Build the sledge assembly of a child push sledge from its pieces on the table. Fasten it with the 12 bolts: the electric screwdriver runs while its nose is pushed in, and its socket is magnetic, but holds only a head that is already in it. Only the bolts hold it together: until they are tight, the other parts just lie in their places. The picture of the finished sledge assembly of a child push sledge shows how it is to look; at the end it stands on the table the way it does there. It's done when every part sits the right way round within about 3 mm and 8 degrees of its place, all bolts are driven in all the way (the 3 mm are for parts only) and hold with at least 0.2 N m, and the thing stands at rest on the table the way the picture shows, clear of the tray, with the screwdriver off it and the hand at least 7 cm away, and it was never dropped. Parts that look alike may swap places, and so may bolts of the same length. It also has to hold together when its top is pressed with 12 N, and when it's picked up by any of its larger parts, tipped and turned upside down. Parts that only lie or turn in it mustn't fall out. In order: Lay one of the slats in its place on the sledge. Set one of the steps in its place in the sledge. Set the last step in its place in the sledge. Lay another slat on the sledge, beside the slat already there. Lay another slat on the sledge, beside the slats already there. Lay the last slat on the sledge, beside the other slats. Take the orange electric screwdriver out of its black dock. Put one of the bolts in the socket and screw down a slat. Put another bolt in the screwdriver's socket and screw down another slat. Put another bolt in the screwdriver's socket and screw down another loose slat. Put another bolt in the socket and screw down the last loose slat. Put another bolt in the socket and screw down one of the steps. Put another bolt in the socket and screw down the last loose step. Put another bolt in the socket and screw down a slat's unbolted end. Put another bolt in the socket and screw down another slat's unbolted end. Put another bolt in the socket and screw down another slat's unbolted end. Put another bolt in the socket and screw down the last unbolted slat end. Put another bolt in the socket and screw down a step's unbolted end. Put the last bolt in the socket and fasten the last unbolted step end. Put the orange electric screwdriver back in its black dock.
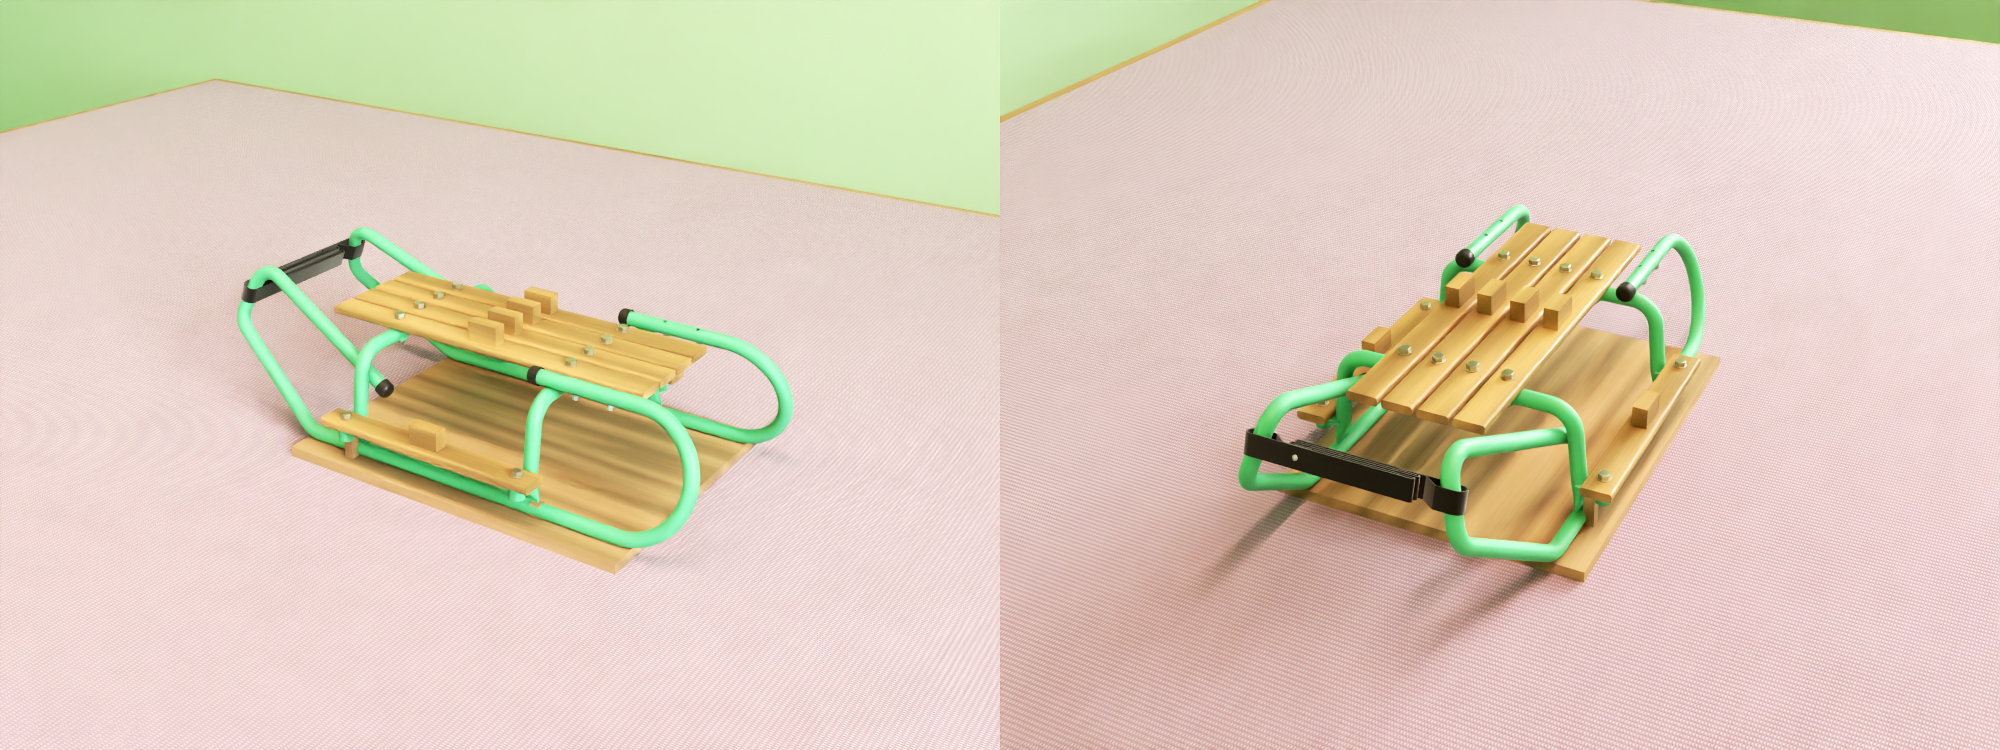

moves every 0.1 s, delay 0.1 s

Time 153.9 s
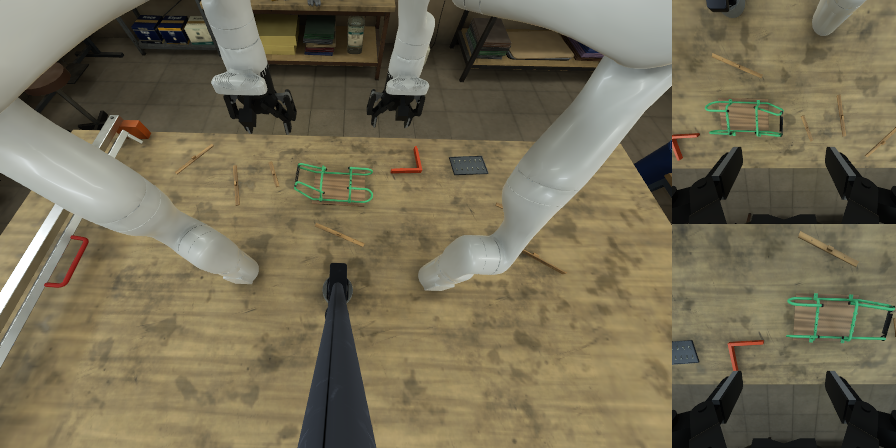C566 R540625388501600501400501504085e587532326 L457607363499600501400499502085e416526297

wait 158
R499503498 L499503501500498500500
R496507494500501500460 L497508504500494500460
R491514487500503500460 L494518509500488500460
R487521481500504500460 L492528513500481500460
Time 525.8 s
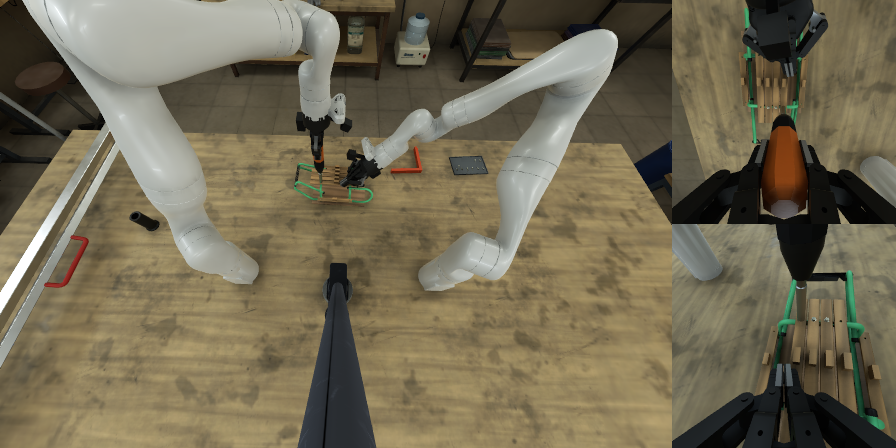C566 R507680374430570485490512599001e621573370 L486641377496600499498499400033e444532321

L499497500
L500495499
R501504500 L500492500
R501502500 L500488500
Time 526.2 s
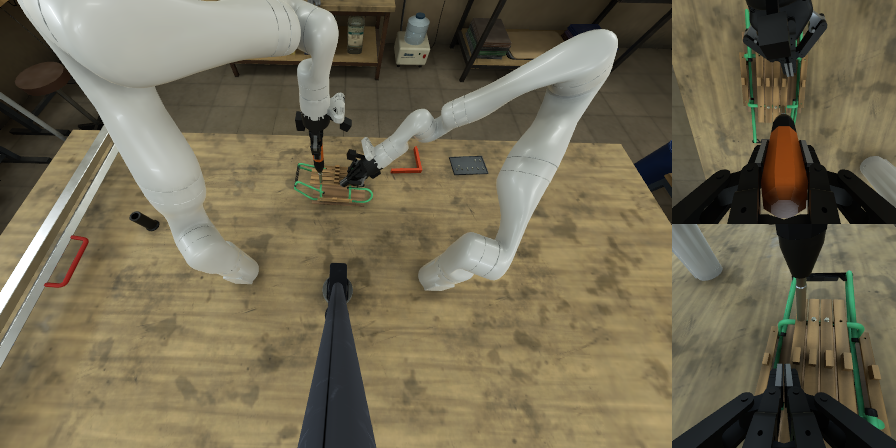C566 R507680374430570485490512599001e621573370 L485640377496600500498500400033e443531321

R500498500 L501485501e501499496
R502493501500501499500 L501483500
R508489503500503498500 L501482501
R516488504500505497507 L500483501
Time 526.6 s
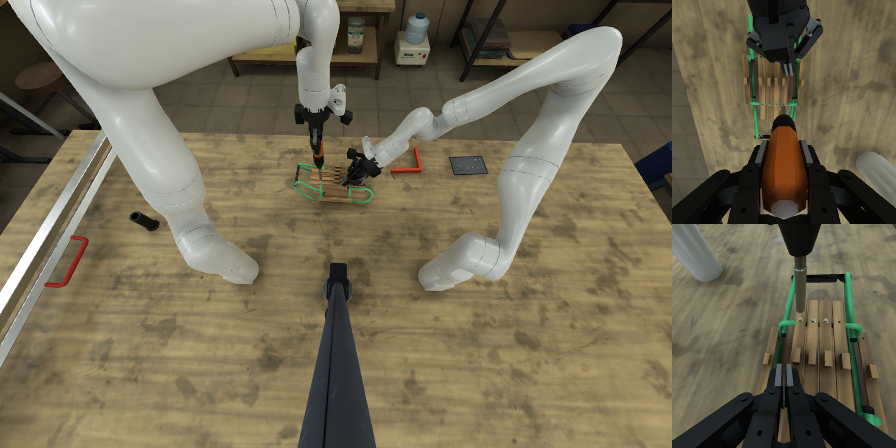C566 R510677374431572486494513599002e621569367 L486633377495600499498499400033e442531319

R526491507500508496500 L502484502501501499500
R536495511500511495500 L507483503502504497500
R545500515500514493500 L514480507504507494500
R551504516500515492500 L521478510506510490500
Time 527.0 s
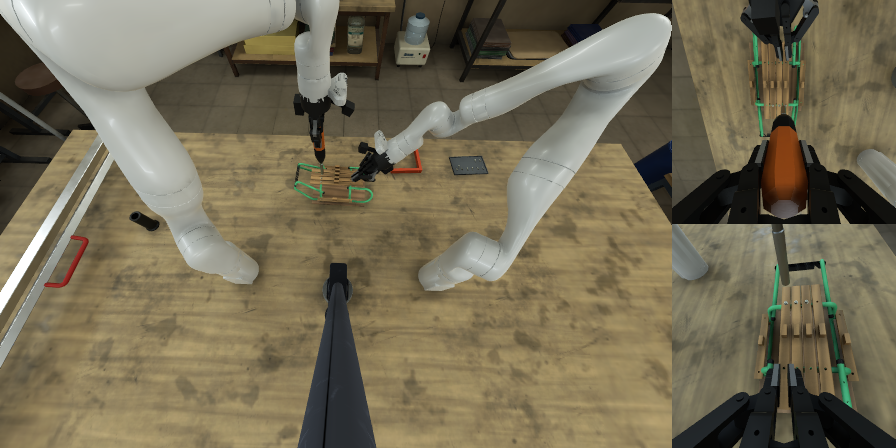C566 R523676378435576496509513599008e625560356 L489627379500600502492502400033e440530318

R553505516499516492500e504476468 L528480514508514485500
R551504515499516492500 L533486515508516482500
R544504514499514493500 L534491516507515481500
R538504512499512494500 L533495515506514481500e486499508
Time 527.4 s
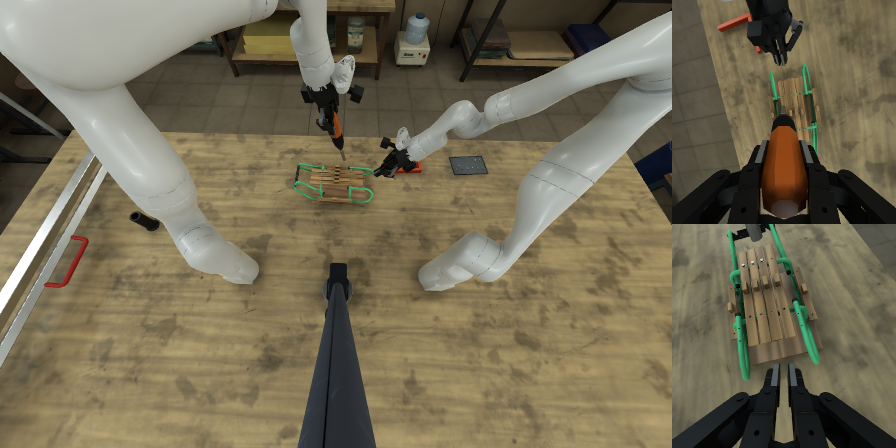C566 R544677385444583509532512594008e627551344 L502621385525596510474517405033e435529316

R536505511498511494500 L531498516505513482500e486501516
R537505510498511494500 L531501516503512482500e488504524
R538506510498511494500 L530505516502512482500e489507531
R542506511498513493500 L529513514501511483500e488510538
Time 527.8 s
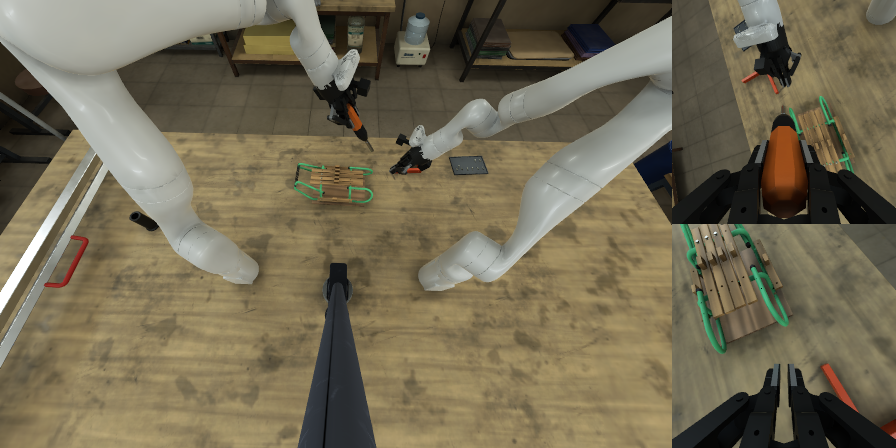C566 R561680389455588515550511586008e626547338 L516623392553585507461531413033e430530326

R548506513497515492500 L526524512500509485500e486514545
R551505515496515492500 L519535508499507488500
R553506515496515493500 L511538507499504491500
R552506516495516493500 L506534504499503494500
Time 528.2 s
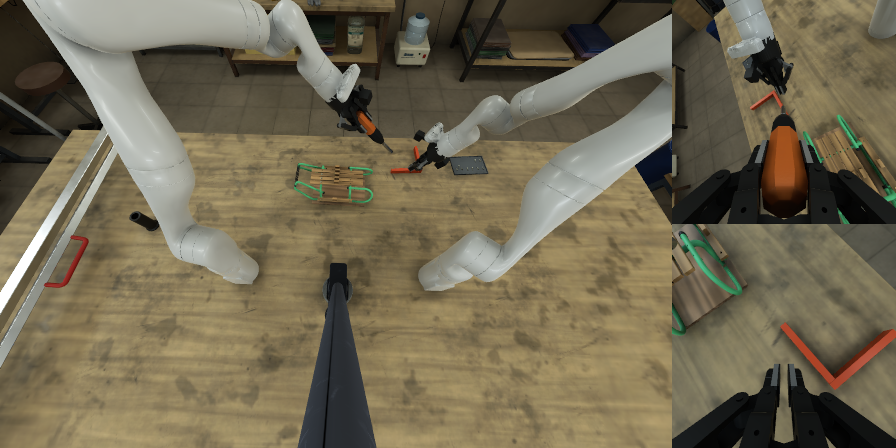C566 R580682395466592519566509574008e622544335 L523635395565576501459536416033e426536343

R552506515495516493500 L504527502499502496500
R552505516495515492500 L503515501
R554506514494515493500 L501506500
R552505514494515494500
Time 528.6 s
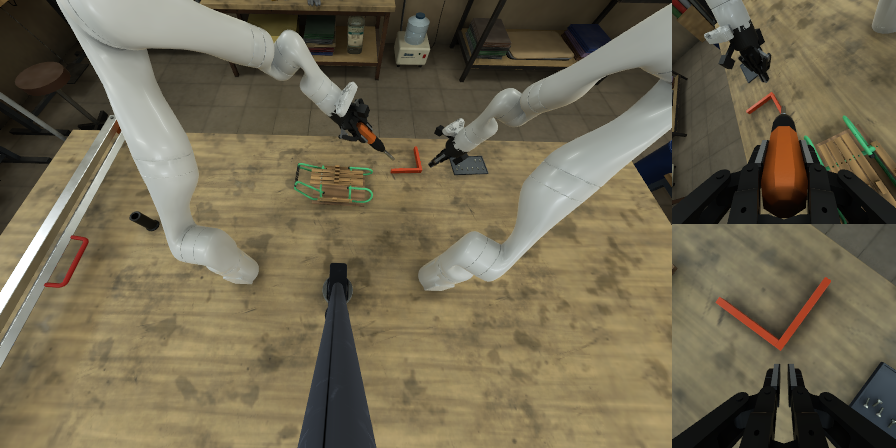C566 R602684401479596518582507556008e618544339 L525643396567574499458537417033e425540350

R551504514494516494500 L500499500
R551503515493515494500
R552503515493515494500 L500499500500500499500
R552505515493515495500 L500499500
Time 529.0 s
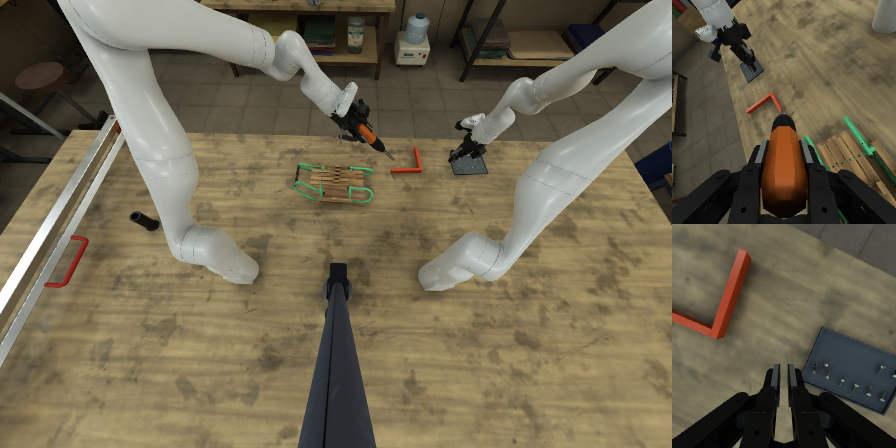C566 R627686407491599511594505533008e617548346 L525643396567574499458537417033e425540350

R551506515493515495500
R549508514493515496500
R545509512493514496500
R537510509494511497500
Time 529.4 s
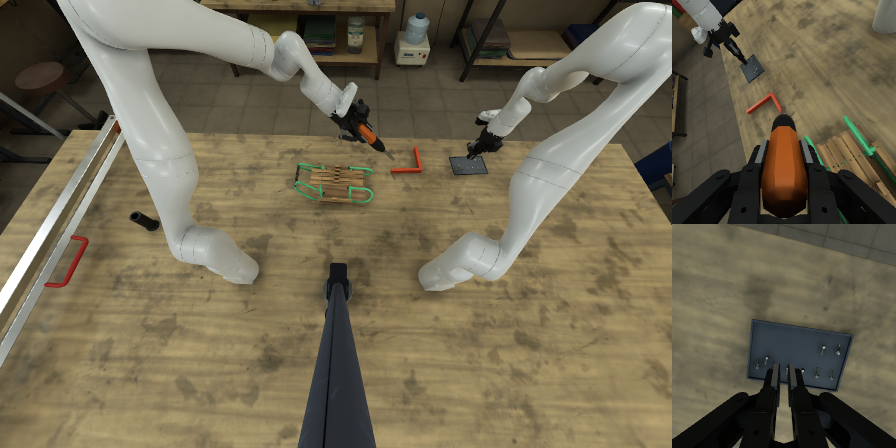C566 R645688412497600503599503514008e620557356 L525643396567574499459537417033e425540350

R526510507496507498500
R516510504498504499500
R508509501499502499500
R503505501
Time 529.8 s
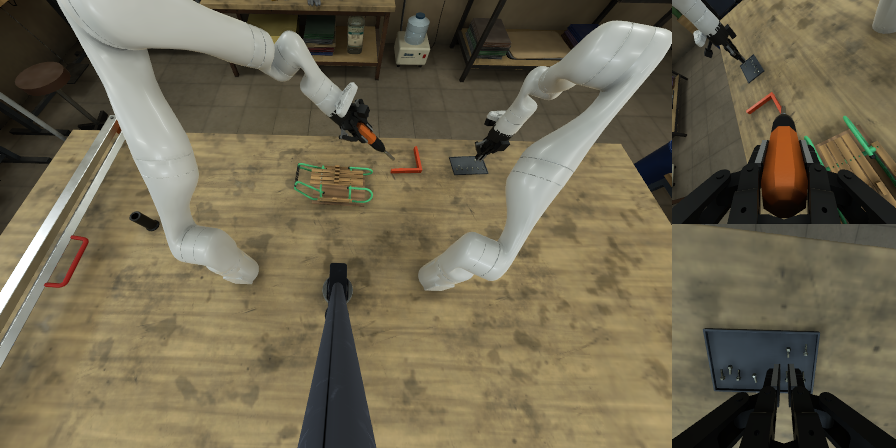C566 R653692414499600499600501506008e623564361 L525643396567574499459537417033e425540350

hold
R500500500500500500500
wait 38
R500502500
R500504499
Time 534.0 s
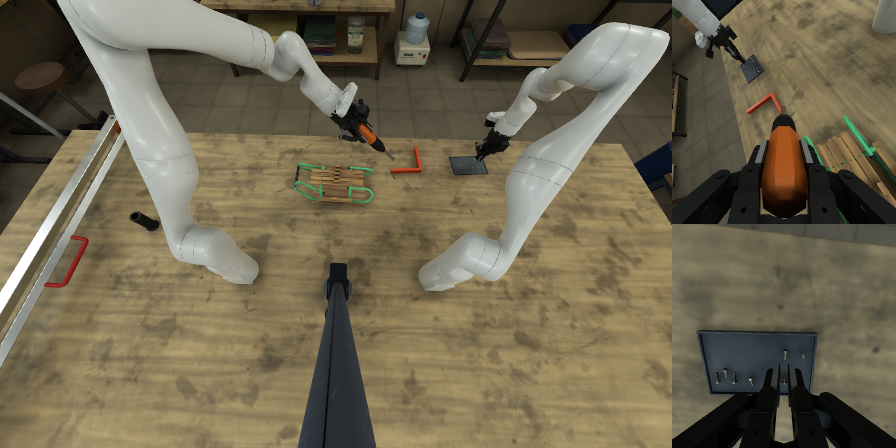C566 R653693414499600499600501506008e623564362 L525643396567574499459537417033e425540350

R500507499
R501509500500501500500
R501509501
R500509500
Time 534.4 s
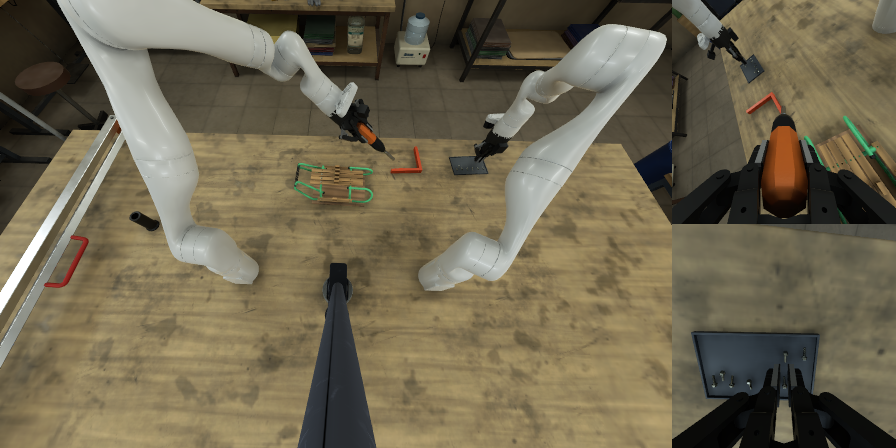C566 R653696414499600498600501505008e623566363 L525643396567574499459537417033e425540350

R500508500
R499507500
R500504501
hold
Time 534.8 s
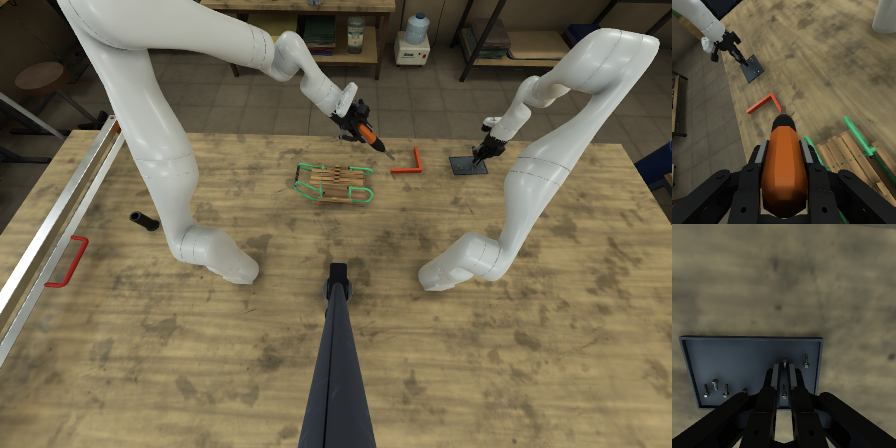C566 R653699414499600498600501505008e624567364 L525643396567574499459537417033e425540350

R500502500500500500492
R500499500
hold
R500502501
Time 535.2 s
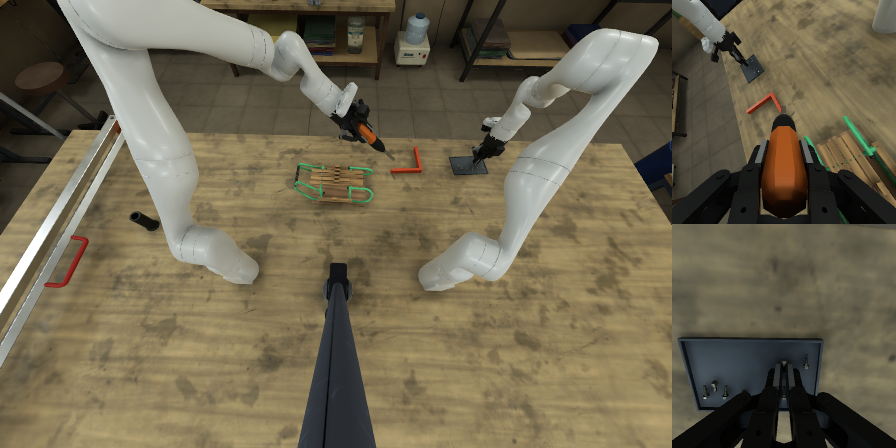C566 R653699414499600498600501505002e624567364 L525643396567574499459537417033e425540350

hold
R500501500
hold
hold
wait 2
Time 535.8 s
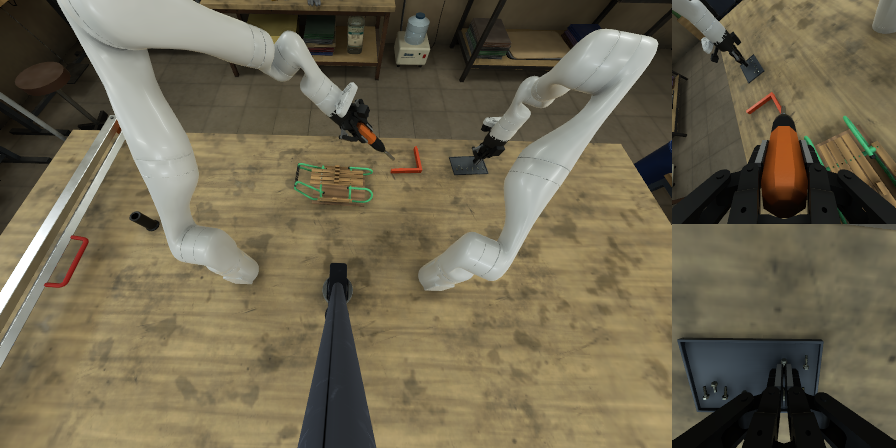C566 R653699414499600499600501505002e624567364 L525643396567574499459537417033e425540350

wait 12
R500499500
R499497499500499500500
R493493499502496500500
R486489498505492500500
R474487496509488501500
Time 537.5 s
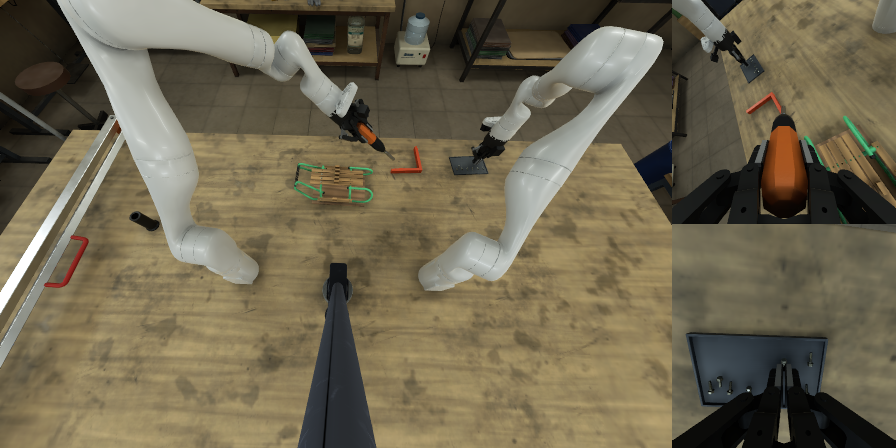C566 R650697414499600501599501511002e623564361 L525643396567574499458537417033e425540350

R464487492511484502500
R457488491513480504500
R455490491514478505500
R454491490513478506500
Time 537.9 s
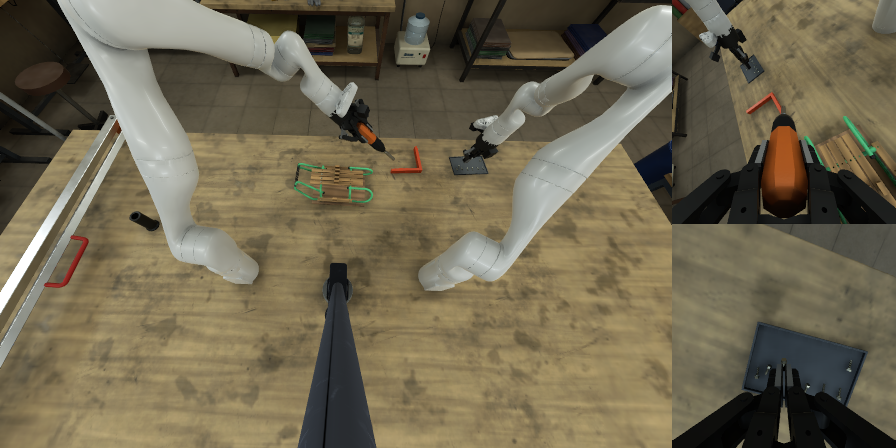C566 R634693410492598517592501538002e625553348 L525643396567574499459537417033e425540350

R453489491513477508500
R452490490513476510500
R452492488512476511500
R450493487511476512500
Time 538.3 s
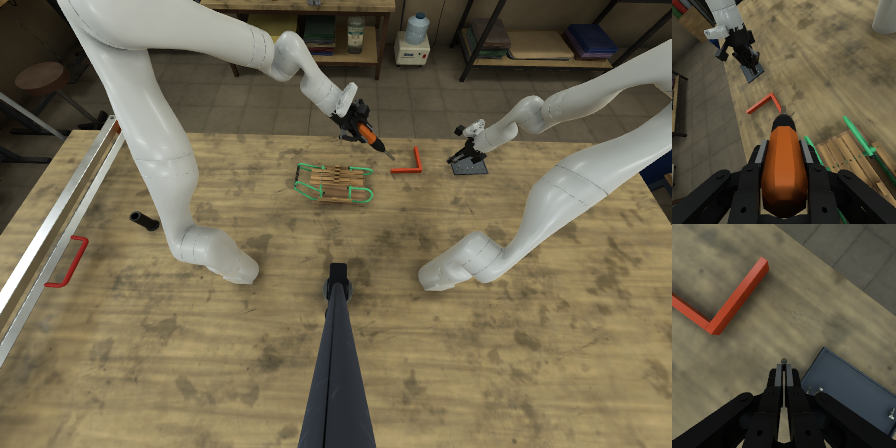C566 R611688405470591529571500570002e639553334 L525643396567574499459537417033e425540350

R450492488511476513500
R450492489510476514500
R450492491508476515500
R450492490507476516500e535541503
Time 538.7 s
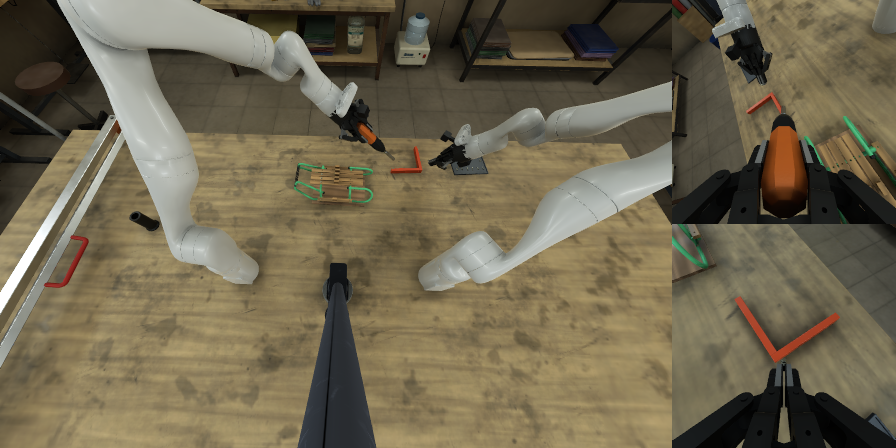C566 R590685401445579526542500591002e656564328 L525643396567574499459537417033e425540350

R450491488505476516500
R451490488504477515500
R454490490503479514500
R460490492501483512500
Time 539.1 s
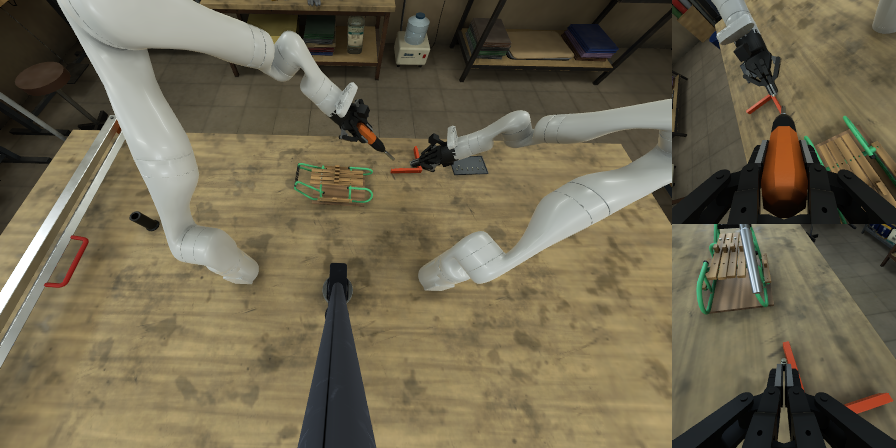C566 R573681397426566512515500599002e665580334 L525643396567574499459537417033e425540350

R467490494500488509500
R477490497500493505500
R486492499
R493493501
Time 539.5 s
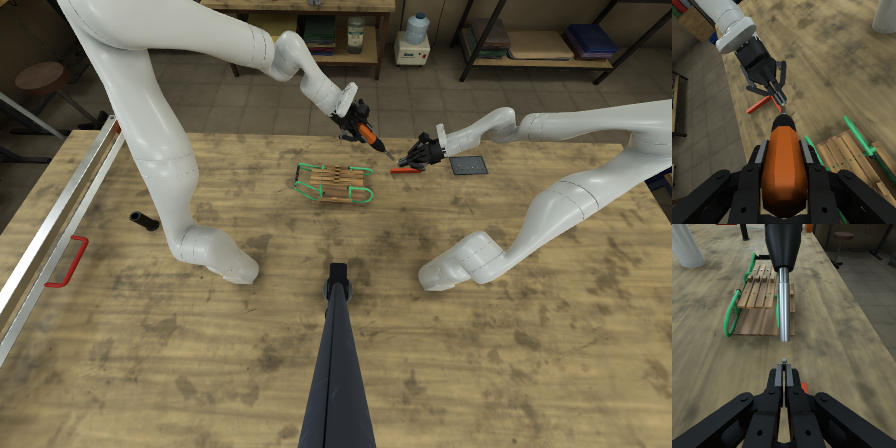C566 R562677395420560502503500600002e664585340 L525643396567574499459537417033e425540350

R495496501
hold
hold
R500500500
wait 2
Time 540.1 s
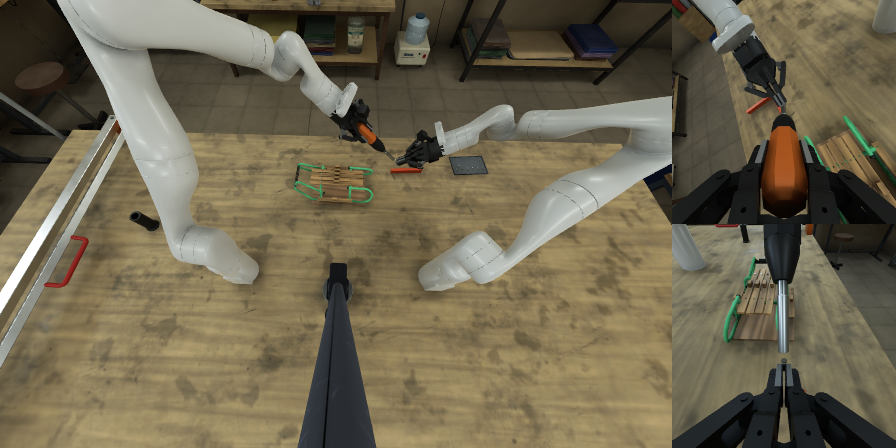C566 R561676395420560503503500600002e664584340 L525643396567574499459537417033e425540350

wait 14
R499499500
R498498500500500501500
R497497500
R497497500
R497497500
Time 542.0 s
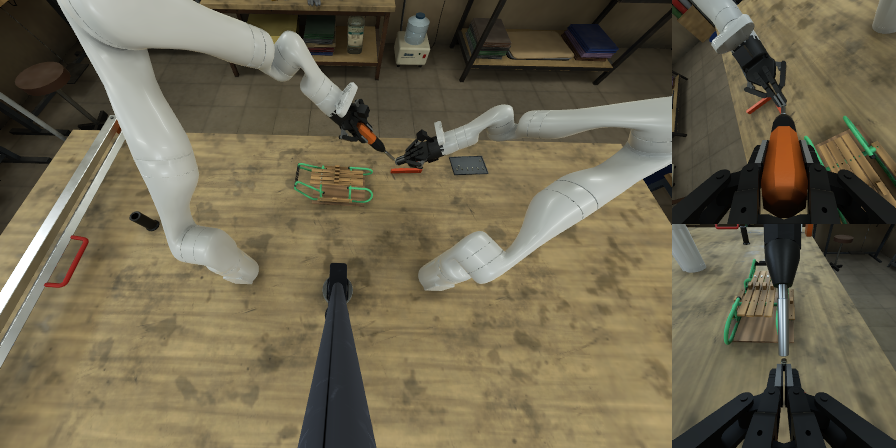C566 R560675395419559503503500600002e663584340 L525643396567574499459537417033e425540350

R497498500
hold
R498499500
R498500500500499499500
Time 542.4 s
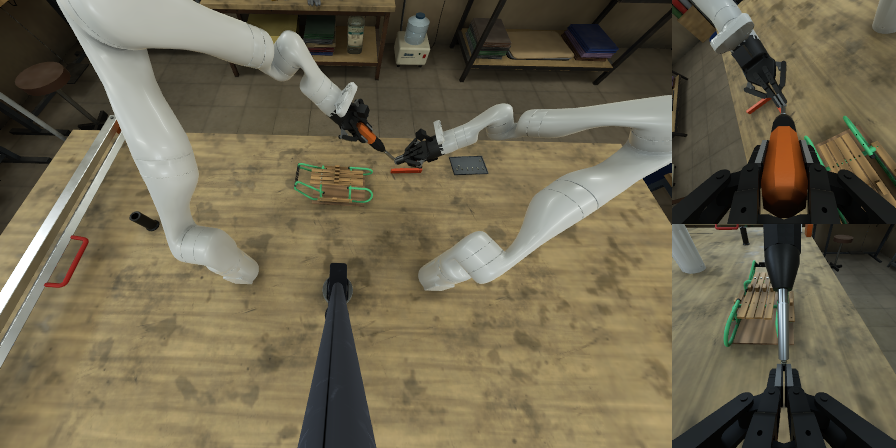C566 R559675395420559503503500600002e663584341 L525643396567574499459537417033e425540350

R498500500500499498500
R499499500500500494500
R500498500500500489500
R499497500500500485500
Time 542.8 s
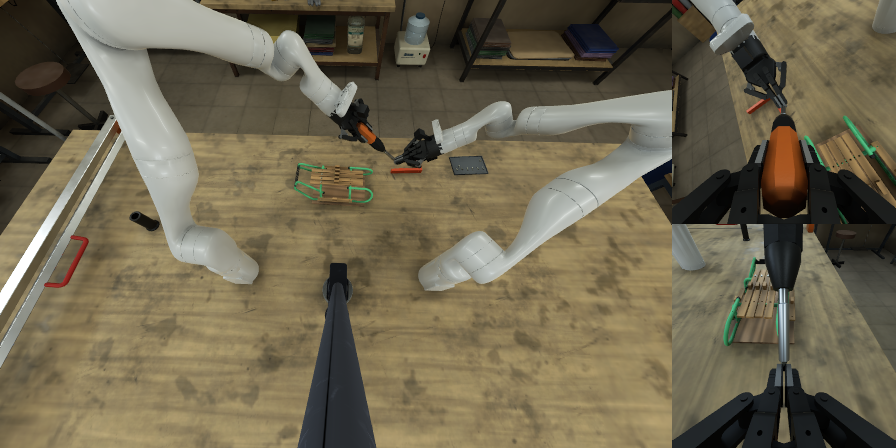C566 R559675396425566502503500600002e657576342 L525643396567574499459537417033e425540350

R499496500499500484500
R500496500499500485500
R501496500500500486500 L501500500499500499500
R500497500500500491500 L501500500495495499500
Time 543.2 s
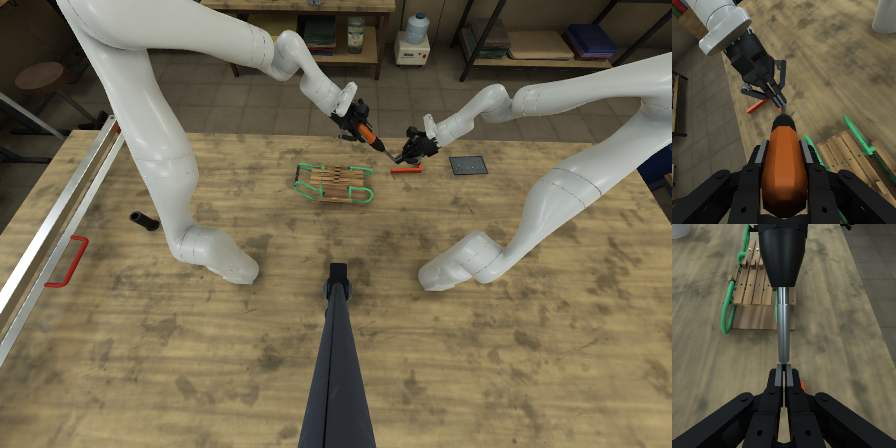C566 R559674395440580501503501600002e640559343 L525643396567574499458537417033e425540350

L501499500489490500500
R499500499 L501499500486487500500
L501499500486486500500
L501500499486486500500
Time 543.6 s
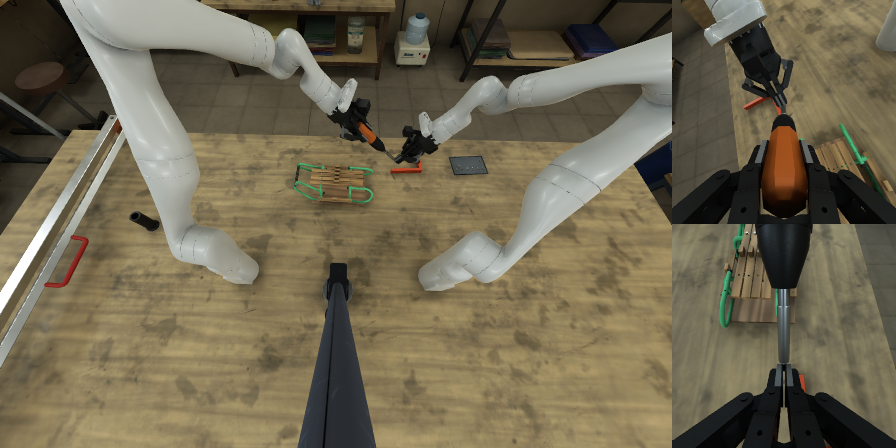C566 R560673395445583501503501600002e637557343 L525642396567574497474520406033e427540350

L501499499487486500500
L500500500487486500500
L500500500486486499500
L500500500486486500500
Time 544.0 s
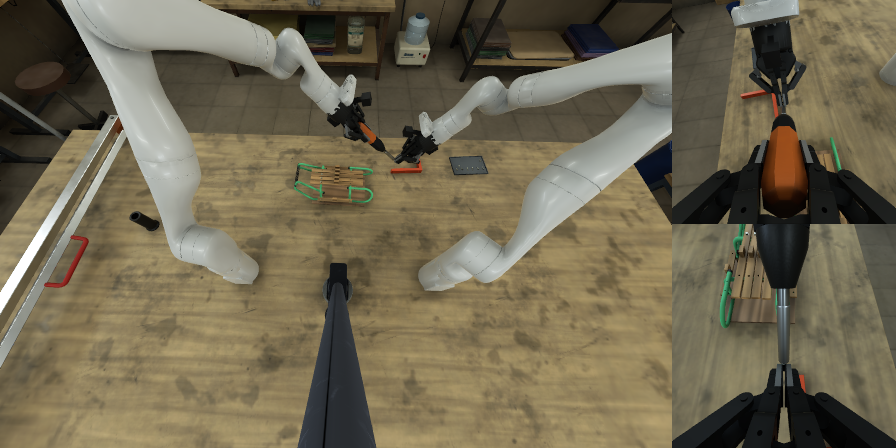C566 R560673395445583501503501600002e637557343 L525642396567574497491503400033e429540349

L501500500486486500500
L501499500486486500500
L500500500487486500500
L500500500487486500500
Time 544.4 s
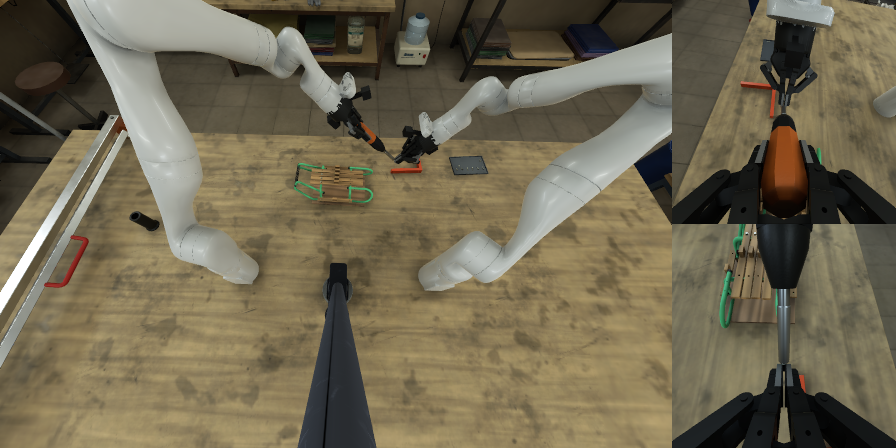C566 R560673395445583501503501600002e637557343 L526642396568573495512483402033e431540349

L501500501487487500500
L501500501486487500500
L501500501487487500500
L501499500492491500500
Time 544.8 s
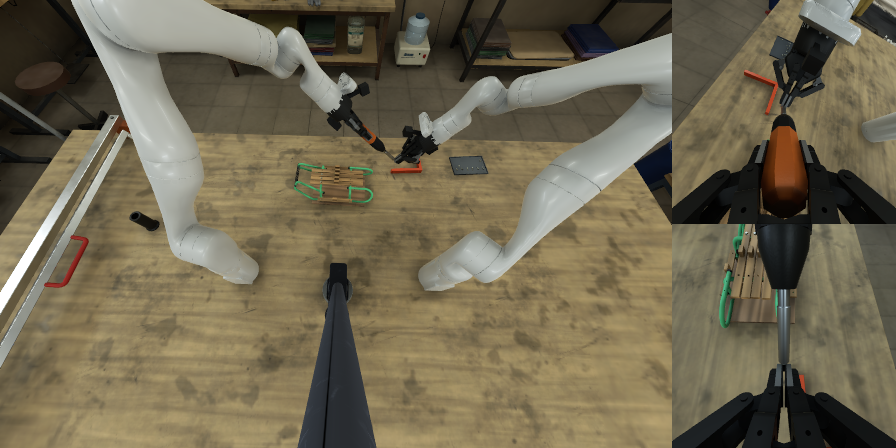C566 R559673395444583501503501600002e637557343 L526642396568573494531464412033e432540349

R500499500
hold
L500499501500500499500
hold
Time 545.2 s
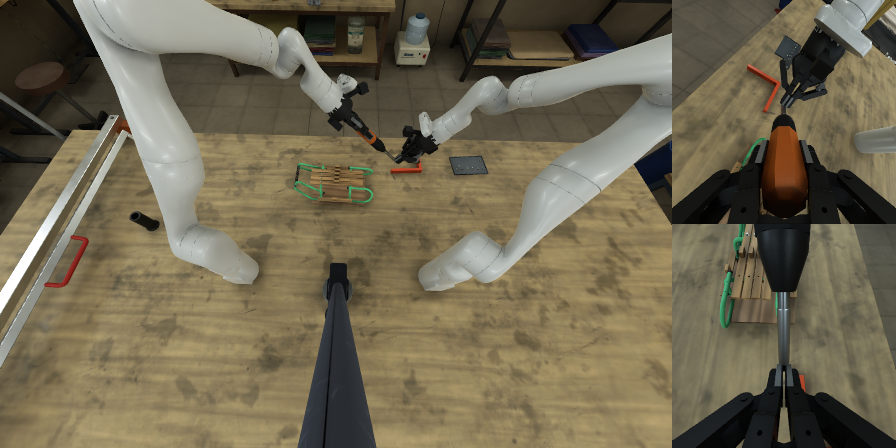C566 R559673395444583501503501600002e637557343 L526641397568573494535460415033e433540348

hold
hold
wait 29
R500500500500500500514
R500501500500500500504
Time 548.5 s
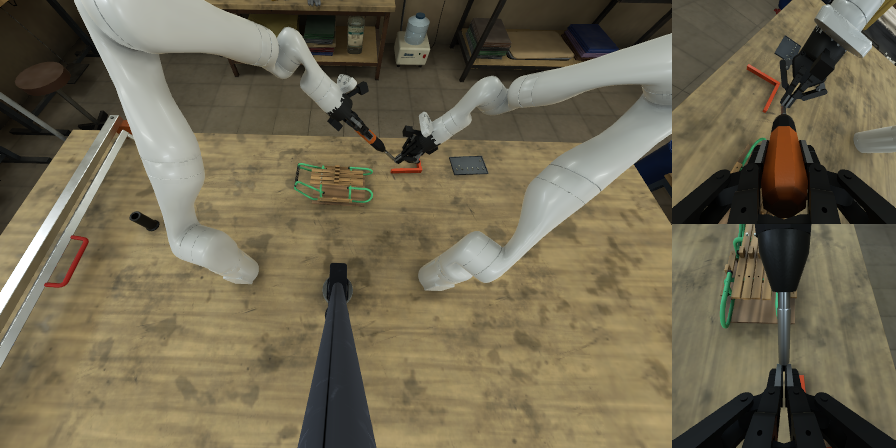C566 R559673395445583501503501600006e637557343 L526641397568573494535460415033e433540349

R501501500
hold
hold
hold
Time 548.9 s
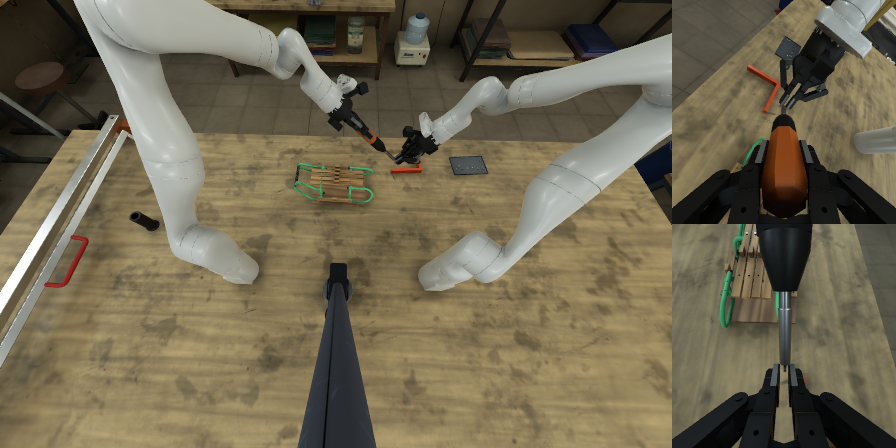C566 R560673395444583501503501600010e637557343 L526641397568573494535460415033e433540348

L499499500
R501501500 L498498500
R502502500 L497497500
R504504500 L494492499500500501500
R505506500500500500496 L490486498499501503500
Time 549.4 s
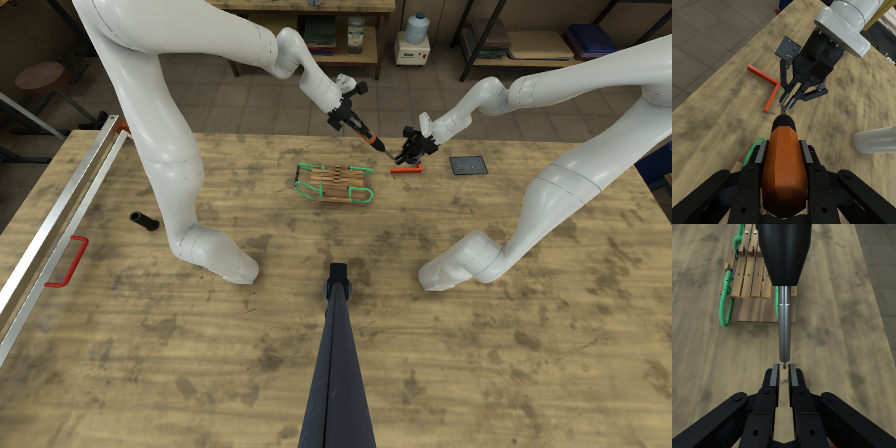C566 R560674395444583501503501600010e638558343 L525641397568573494535460416033e432539347

R500507499500500501500 L485481497500505507500
R492507497499499502500 L477481495500508511500
R480504496498498502500 L470485494501511516500
R469500496497498503500 L465489494502513520500
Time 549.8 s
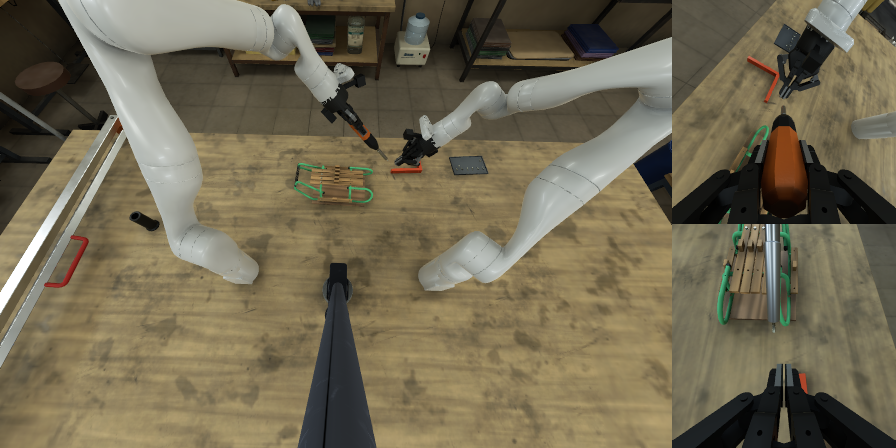C566 R557677394443582499502502600002e639561346 L516634395554583488533466412033e433537343

R460497495497498504500 L463493495504515522500
R456496493497498505500 L461495496506517523500
R451495492497497505500 L460495496508519523500
R450495493497497505500 L462493495510520522500
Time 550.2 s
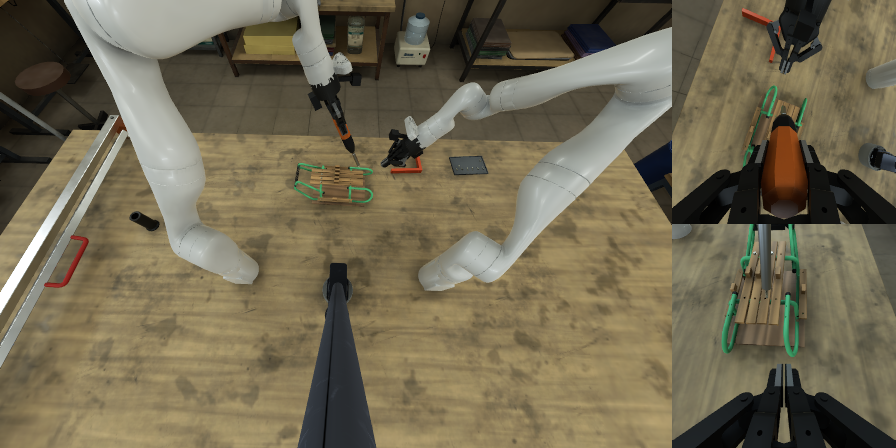C566 R539676392438578493498507600002e633563354 L499632392521597486519482403033e438537340

R449495494497497505500 L467494496511518519500
R449497492497497505500 L475498498509514515500
R452499492498497505500 L482504499507510510500
R460503493498498504500 L490508500504506505500
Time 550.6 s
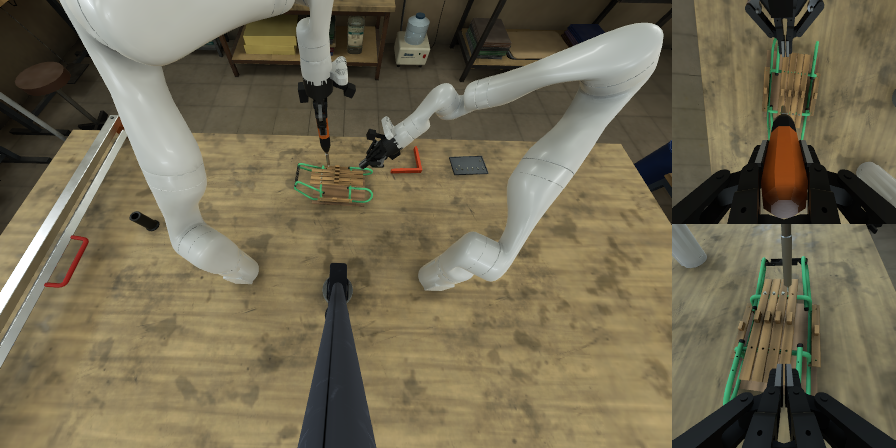C566 R518674389433573487493511599002e624568365 L487631392498600498500498400033e440535334

R471506495498499503500 L495508499502503502500
R481510497499499502500 L498505500
R491513500 L499503499
R497512501 L500500500
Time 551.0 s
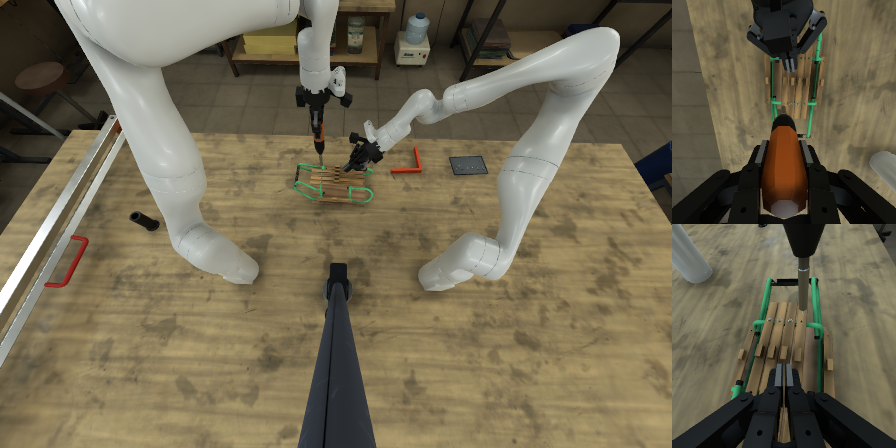C566 R509678387431571484490513599002e620573371 L486634391496600500498500400033e440534333

R500509501
R501506500
R501505500
R501505500
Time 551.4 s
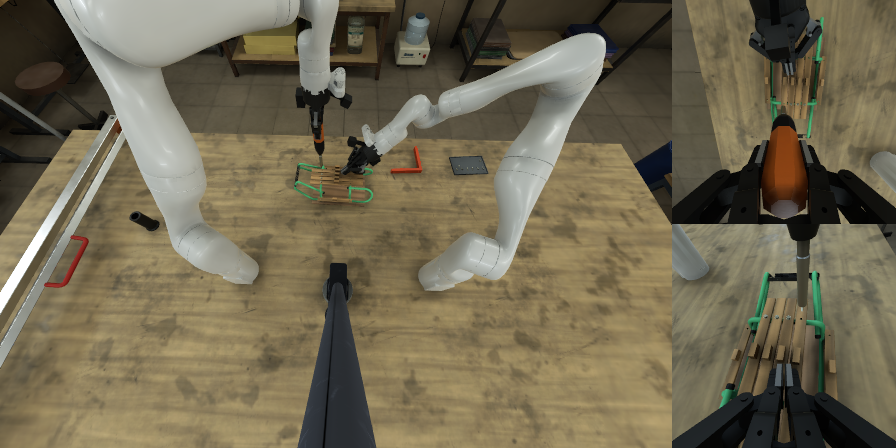C566 R508680388431570485490512599002e620575372 L486634391496600500498500400033e440534333

hold
R501505500
L500499500500500501500
hold
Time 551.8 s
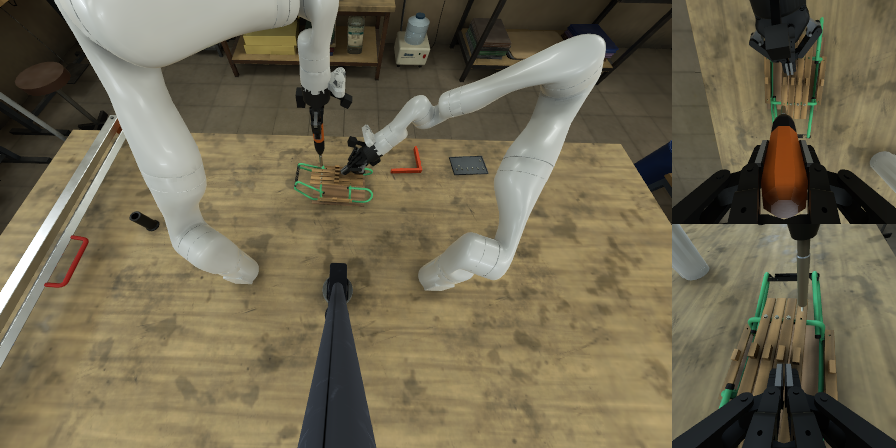C566 R508680388431570485490512599002e620576372 L486634391495600500498500400033e440534333

hold
hold
hold
hold
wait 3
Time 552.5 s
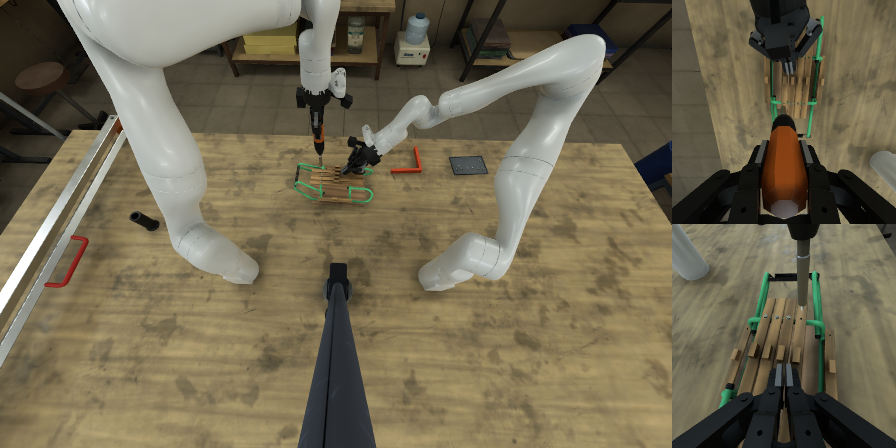C566 R508680388431570485490512599002e620576372 L486634391495600500498500400033e441535334

hold
hold
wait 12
L501500500
L501501500
